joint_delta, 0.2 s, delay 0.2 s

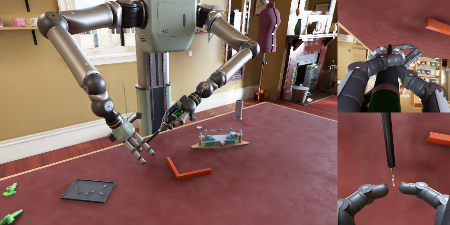R joints 70 74 -112 96 -39 19 110, 393 -364 816, 0 50 -87, 100 0 0, 15, tips 0 -17 129, 23 100 132, 0 15 131, -23 101 131. L joints 59 18 -107 95 -7 -5 -32, 399 -217 887, 3 -87 -49, 100 5 -2, 22, tips 0 12 145, 23 3 140, 0 -28 148, -23 3 140. Torso joints 821. Base. Camera 1121 -671 1256, -79 50 -35, 54 84 -2

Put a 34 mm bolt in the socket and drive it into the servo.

R505504502502492503498501t500500500i500504496m500500500r500502499 L501500500501499500501485t500478489i500500500m500537485r500500500 B500500500
